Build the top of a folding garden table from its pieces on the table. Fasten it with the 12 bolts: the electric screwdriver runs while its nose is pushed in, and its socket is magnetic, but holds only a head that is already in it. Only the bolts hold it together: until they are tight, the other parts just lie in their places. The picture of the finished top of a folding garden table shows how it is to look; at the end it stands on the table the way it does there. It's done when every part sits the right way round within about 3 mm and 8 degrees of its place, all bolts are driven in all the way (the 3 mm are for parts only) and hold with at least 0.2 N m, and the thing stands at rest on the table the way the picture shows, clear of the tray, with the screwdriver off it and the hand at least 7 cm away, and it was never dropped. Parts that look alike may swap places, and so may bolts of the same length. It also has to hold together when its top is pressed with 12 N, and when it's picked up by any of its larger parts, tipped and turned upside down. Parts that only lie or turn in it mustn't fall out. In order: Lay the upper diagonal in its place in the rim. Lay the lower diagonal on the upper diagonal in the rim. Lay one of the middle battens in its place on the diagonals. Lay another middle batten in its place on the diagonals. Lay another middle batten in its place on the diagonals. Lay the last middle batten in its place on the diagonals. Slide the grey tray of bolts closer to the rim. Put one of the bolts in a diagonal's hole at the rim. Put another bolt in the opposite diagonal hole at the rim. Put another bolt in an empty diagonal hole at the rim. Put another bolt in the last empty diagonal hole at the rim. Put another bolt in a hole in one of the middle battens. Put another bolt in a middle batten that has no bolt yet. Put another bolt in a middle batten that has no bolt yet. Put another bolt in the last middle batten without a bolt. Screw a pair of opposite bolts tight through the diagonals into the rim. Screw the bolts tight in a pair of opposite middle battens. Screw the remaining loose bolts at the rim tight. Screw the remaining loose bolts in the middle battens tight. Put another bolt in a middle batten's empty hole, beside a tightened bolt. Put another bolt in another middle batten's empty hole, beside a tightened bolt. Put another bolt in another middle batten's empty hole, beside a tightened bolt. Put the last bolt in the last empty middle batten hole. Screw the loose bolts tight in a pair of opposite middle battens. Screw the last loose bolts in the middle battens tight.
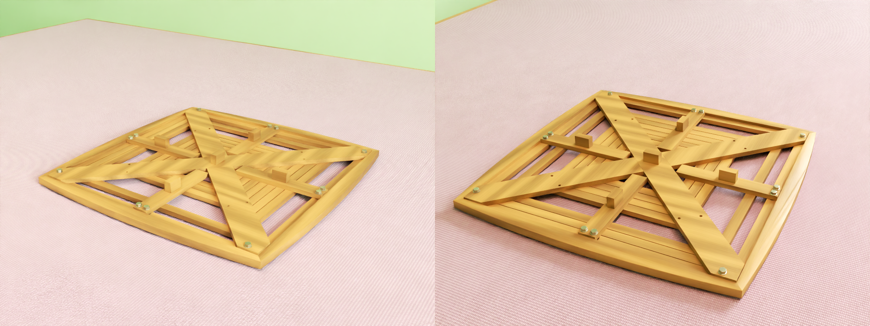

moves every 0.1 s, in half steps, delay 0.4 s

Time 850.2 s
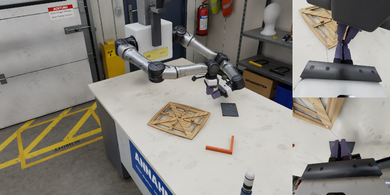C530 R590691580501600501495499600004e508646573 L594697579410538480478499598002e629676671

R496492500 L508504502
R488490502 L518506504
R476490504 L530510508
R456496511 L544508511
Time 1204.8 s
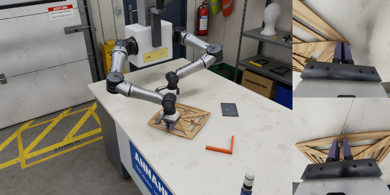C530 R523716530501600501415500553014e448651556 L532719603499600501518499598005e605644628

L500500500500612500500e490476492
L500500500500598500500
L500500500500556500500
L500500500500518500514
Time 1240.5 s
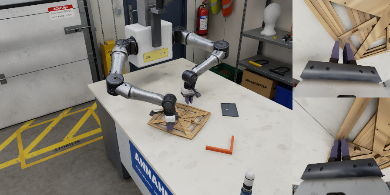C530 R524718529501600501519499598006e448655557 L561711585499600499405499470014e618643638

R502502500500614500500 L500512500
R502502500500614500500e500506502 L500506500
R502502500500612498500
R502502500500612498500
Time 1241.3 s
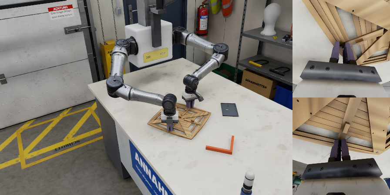C530 R523718528500600499597500477006e447659558 L561717584499600499406499466014e618647638

R502502500500602500500
R502502500500560500500
R502502500500520500511
hold
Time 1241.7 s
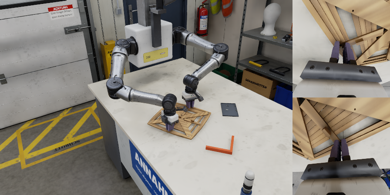C530 R522718529499600500546500411006e447662559 L561717584499600499406499466014e618647638

R500500500
hold
R500500500500488500500
R500500500500448500500
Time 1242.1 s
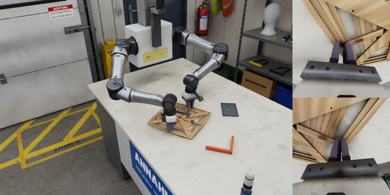C530 R522718529499600500510500400006e448664559 L561717584499600499406499466014e618647638

R502498500500408500500
R500498500500390500500
R500500500500386500500e498480494
R500500500500386500500
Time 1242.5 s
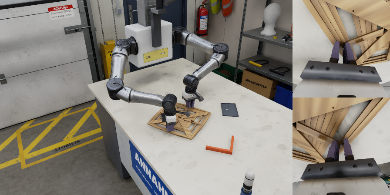C530 R522718529499600500527500404017e447663559 L561717584499600499406499466014e618647638

R500498500500388500500
R500500500500388500500
R500500500500388500500
R500500500502388500500
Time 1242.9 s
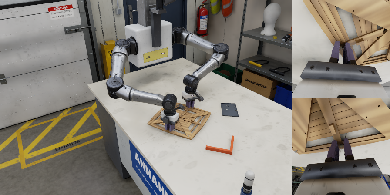C530 R523718528499600499590500457017e447660558 L561717584499600499406499466014e618647638

R500500500500388500500
R500500500500386500500
R500500500500388500500
R500500500500388500500
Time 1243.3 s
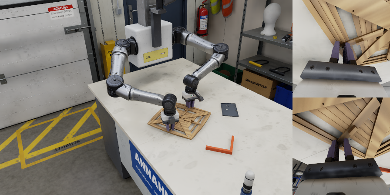C530 R524718529500600499595500530017e447658558 L561717584499600499406499466014e618647638

R500500500500388500500
R500500500500388500500
R500500500500386500500
R500500500500386500500
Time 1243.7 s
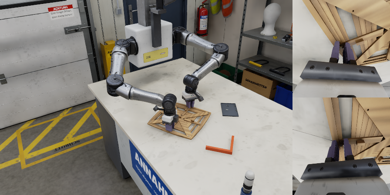C530 R524718529501600500540500592017e447656557 L561717584499600499406499466014e618647638

R500500500500388500500e504486498
R500500500500388500500
R500498498500388500500
R500500500500388500500
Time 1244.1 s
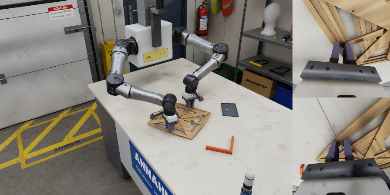C530 R524718530501600501456500590017e448655557 L561717584499600499406499466014e618647638

R500500500500388500500
R500502500500388502500
R500500500500388502500
R500498500500386500500
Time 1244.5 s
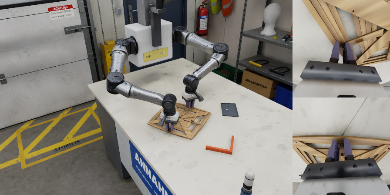C530 R523718530501600501403500526017e448652556 L561717584499600499406499466014e618647638

R500500500500398500500
R500500500500440500500
hold
R500500500500498500500
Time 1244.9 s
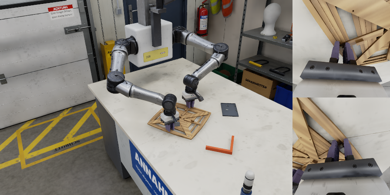C530 R522718530499600501417500444017e449651556 L561717584499600499406499466014e618647638

hold
hold
hold
hold
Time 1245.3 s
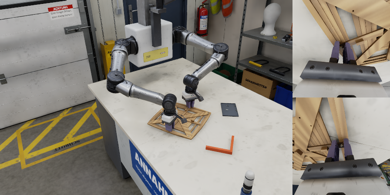C530 R522718529499600501444500417017e449650556 L561717584499600499406499466014e618647638

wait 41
L500500500500484500500
L500500500500458500500
R500500500500502500489 L500502500500434500500e502506502
L500502500500418500500
L500500500500412500500
L500502502500414500500
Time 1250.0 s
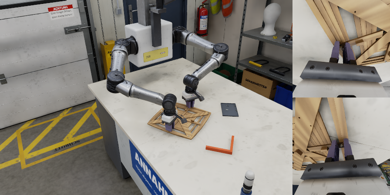C530 R522718530499600501444500417017e449650556 L561717584499600499409499457014e618647638

R500502500500524500500 L500502500500414498500e500508502
R500502500500570500500e500498500 L500502500500412498500
R500502500500602500497 L500502500500416500503
R500502500500612500500 L500502502500424500500
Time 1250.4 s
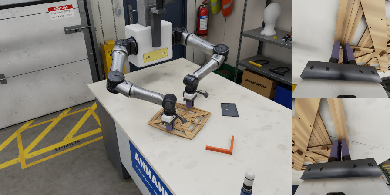C530 R522718529499600501443500418006e448651556 L561717585500600499451499413014e618649639

R500502500500614500500 L500500500500446500492
R500502500500614500500 L500500500500476500500
R500504500500612498500 L502500500500494500500
R500502500500612498500
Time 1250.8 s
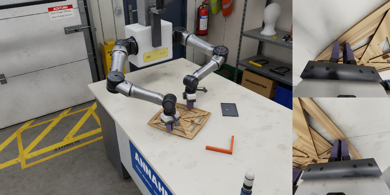C530 R522718530499600501408500461006e449651556 L561718586501600500513499401014e618652639

R500502500500612500500 L500502500
R500502500500614500500 L500504500
R500502500500614500500e498504500 L500506500500526500500e500494498
R500502500500612498500 L500506502500572500500
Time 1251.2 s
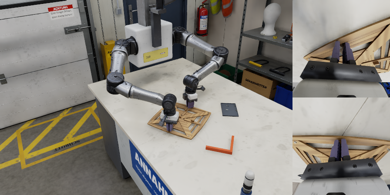C530 R523718530501600501410500544006e448652556 L561718586501600500530499405008e618653640

R500502500500612500500 L500506502500602500500e498486494
R500502500500612500500 L498506502500612500500
R502502500500612500500 L498506502500614500500
R500502500498612500500 L498506502500616500500e498484494
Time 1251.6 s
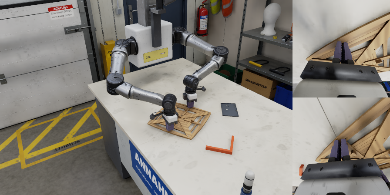C530 R524718530501600501485500599006e447654557 L561718585501600499506499400005e618652639

R502502500498614500500 L500506502500616500500
R502502498500614498500 L500506502502614500500
R500502498500612498500 L500506502502612500500e496488494
R500502498498612500500 L500506500500614500500
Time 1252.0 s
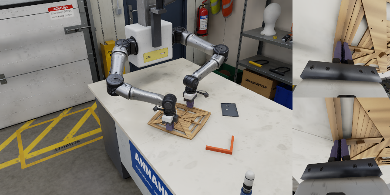C530 R524718529500600500565500576006e447656557 L562718585500600498429499430005e618648638

R500502498498612500500 L500506500500616500500
R500502498500614500500 L500506502500614500500e496488494
R500502498500614500500 L500506502500614500500
R500502500498612500500 L500506502500614498500
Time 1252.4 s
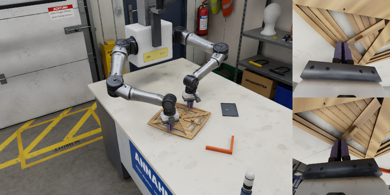C530 R523718529500600499599500511006e447658558 L561718584499600499400499497005e618646638

R500502500498612500500 L498506500500614500500
R500502500500612500500 L498506500500614500500e496490494
R500502500500586500500e500506500 L498504500500614500500
R500502500500542500500 L498504500500614500500
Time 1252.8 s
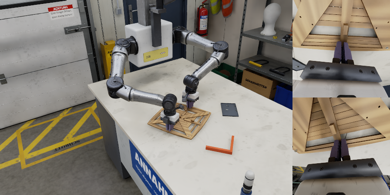C530 R523718529499600500573500431006e447661559 L561718584498600500433499574005e617643637

R500502500500510500511 L498504500500614500500
L500504500500614500500e496490496
R500500500 L500504500500614500500
L500504500500614500500
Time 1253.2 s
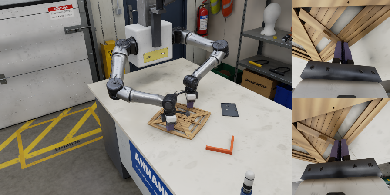C530 R522718529499600500511500401006e447663559 L560718584499600502512498599005e617641636

R500500500500474500500 L500504500500612500500e498492496
R500500500500428500500e498496498 L500504500500612500500
R500498500500398500500 L500504500500614500500
R500496498500388498500 L500506500500614500500
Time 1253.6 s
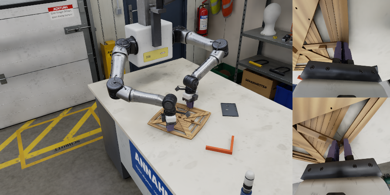C530 R522718529499600500510500400017e448662559 L559718585501600502583498555005e616639635

R500502500500388500500 L500506500500588502500
R500498500500388500500 L500506500500542500500
R500500502500388500500 L500504500498510500512
R498500500500388500500 L500502500
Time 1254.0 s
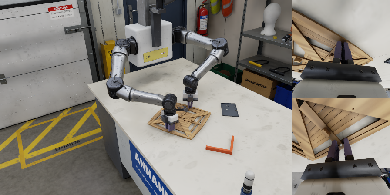C530 R523718528499600499562500421017e448661559 L560718586502600501596499473005e615637634

R498500500500388500500
R500500500500386500500 L500500500
R500500500500386500500 L500498500500474500500
R500500498500388500500 L500498500500428500500e500498500
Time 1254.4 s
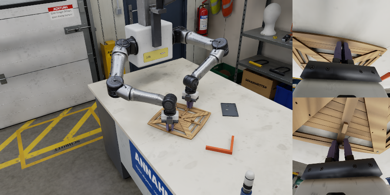C530 R523718529500600499600500506017e447659558 L560718586502600500584499446007e615637635

R500500498500388500500 L500500500500396500500
R500502500500388500500 L500498498500388500500
R500500502500388500500 L500500500500388500500e502506502
R500500502500386500500e502486496 L500500500500388500500
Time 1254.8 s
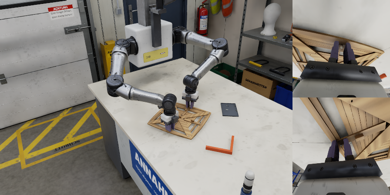C530 R524718529501600499568500573017e447657557 L560718586502600500592499460017e616637635

R500500500500386500500 L500500500500388500500
R500500498500388500500 L500500500500386500500
R500500500502388500500 L500500500500386500500e502508502
R500500500500388500500 L500500500500388500500
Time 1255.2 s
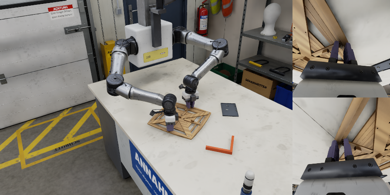C530 R524718530501600500490500599017e448655557 L559718585501600501591499542017e616638635

R500500500500388500500 L500500500500390500500e502506502
R500500500500388500500 L500500500500388500500
R500500500500388500500 L500500500500386500500
R500500500500386500500e504486498 L500502500500386500500e502508504
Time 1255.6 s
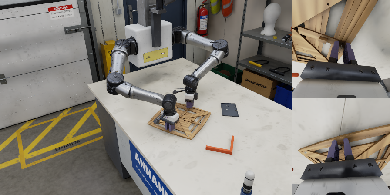C530 R523718530501600501412500548017e448653556 L560718584499600501517499599017e616641636

R500500500500388500500 L500502500500388500500
R500500498500388500500 L498500500500388500500
R500502500500412500500 L500500500500388500500e502510504
R500500502500458500500 L500500502500388500500
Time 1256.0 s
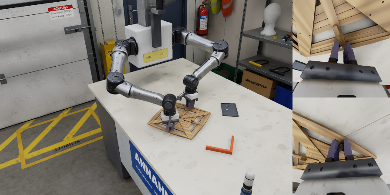C530 R522718530500600501403500475017e448652556 L560718584499600500445499583017e617642636

L500500500500386500500e502510504
L500500500500386500500
L500500500500388500500
L500500500500388500500e502512504
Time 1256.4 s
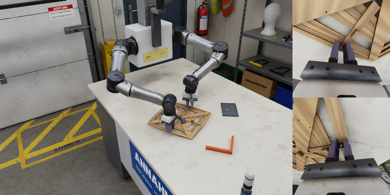C530 R522718530499600501443501418017e449650556 L561718584499600499401499514017e617644637

L500500500500388500500
L500500500500388500500e502512504
L500500500500388500500
L500500500498388500500
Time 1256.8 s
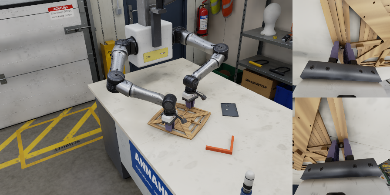C530 R522718530499600501444500417017e449650556 L561718585500600499433499426017e618648638

L500502500500414500500e500510504
L500500500500460500500
hold
L500500500
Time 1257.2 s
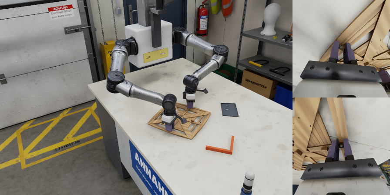C530 R522718530499600501443500418017e449650556 L561718586501600499502499400017e618650639

R500500500 L500500502500500500500
hold
L500500500
hold
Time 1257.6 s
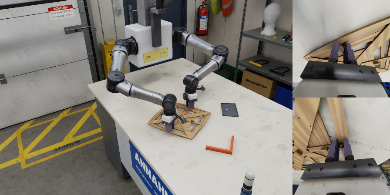C530 R522718529499600501443500418017e449650556 L561718586501600499530499405017e618652639

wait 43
R500500500500500500489 L500500500500498500489
hold
hold
hold
hold
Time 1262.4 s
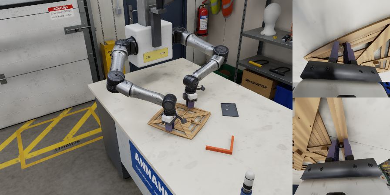C530 R522718529499600501443500418017e449650556 L561718586501600499530499405017e618652639

hold
hold
hold
hold
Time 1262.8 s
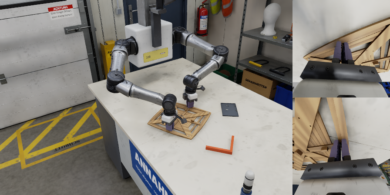C530 R522718529499600501443500418006e449650556 L561718586501600499531499405005e618652639

R500502500500534500500 L500502498
R500502500500580500500 L500506498500502500500
R498502500500606500500 L500506500500534500500
R498502500500612500500 L500506500500580500500
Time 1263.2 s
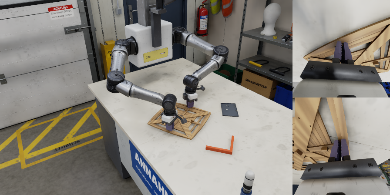C530 R522718529499600501443500418006e449650556 L561718586501600499531499405005e618652639

R500502500500612500500 L500506500500606500500e498486494
R500502500500612500500 L500506500500612500500
R500502500500614500500 L500506500500614500500
R500502500500614500500 L500506500500614498500e496486494
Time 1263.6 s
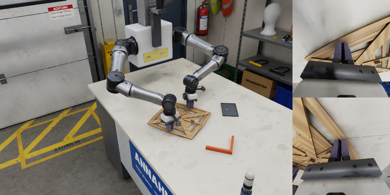C530 R522718530500600501411500455006e448651556 L561718586501600499521499402005e618652639

R500502500500612500500 L500506498500616498500
R500502500500612500500 L500506498500614500500
R500502500500612500500 L500504498500612500500e500488496
R500502500500614500500e498506500 L500504498500614500500
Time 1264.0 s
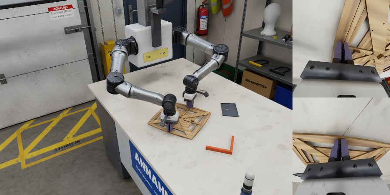C530 R523718530500600501408500538006e448653556 L561718585500600499443499418005e618649638

R500502500500612500500 L500504498500614500500
R500502500500612500500 L500504498498614502500e498488496
R500502500500612500500 L500504498498614500500
R500502500500612500500 L500504498498614500500
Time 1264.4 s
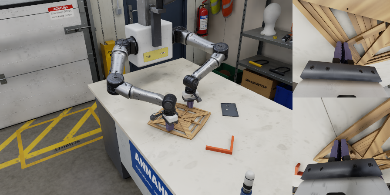C530 R524718530501600501479499598006e448655557 L561718584500600500400500501005e617645637

R500502500500612500500 L500504500500614500500e496492496
R500502500500612500500 L500504500500614500500
R500502500498614500500 L500504500500614500500
R500502500498612500500 L500504500500612500500e496490496
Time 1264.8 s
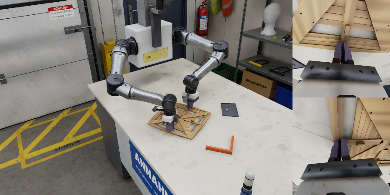C530 R524718529501600500551499586006e448656557 L561718584499600500428499569005e617642636

R500502500500612500500 L500504500500612500500
R500502500500612500500 L500504500498614500500
R500502500500612500500 L500504500498614500500e498494496
R500502500500614500500 L500504500500612500500
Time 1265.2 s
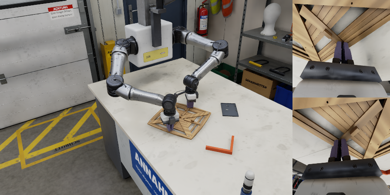C530 R523718529500600499600500506006e447658558 L560718584499600502516499599005e616640636

R500502500500612500500 L500504500500612500500
R500502500500612500500e500506504 L500504500500612500500e496492496
R500502500500578500500 L500504500500612500500
R500502500500532500511 L500504500500612500500
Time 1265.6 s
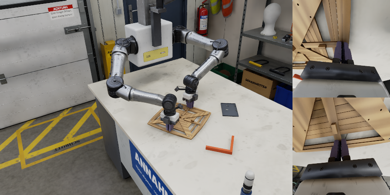C530 R523718529499600499577500437006e447661559 L559718585500600501580499560005e616639635

L500504498500580500500
R500500500 L500504498498532500512
hold
L500502500
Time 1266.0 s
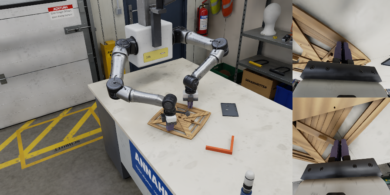C530 R522718529499600500513500401006e447663559 L560718586501600501598499480005e615637634

R498498500500466500500 L500500500
R500500500500420500500 L500498500500498500500
R500500500500394500500 L500496500500466500500e498494498
R500500500500388500500 L500498498500420500500
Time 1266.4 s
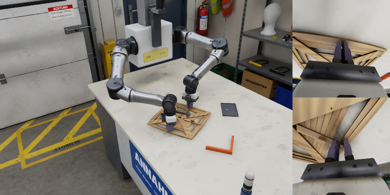C530 R522718529499600500510500400017e447663559 L560718586501600500584499446008e615637635

R500498498500388500500 L500500498500394500500e500502500
R500500500500386500500 L500502500500388500500
R500500500500388500500 L500500502500388500500
R500500500500388500500 L500500502500388500500e502504502
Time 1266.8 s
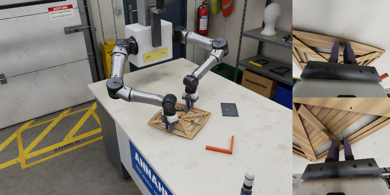C530 R522718529499600500557500418017e447661559 L560718586501600501590499456017e615637634

R500500500500388500500 L500500500500386500500
R500500500500388500500 L500500498500386500500
R500500500500388500500 L500500500500388500500e502506502
R500500500500388500500e500486496 L500500500500388500500
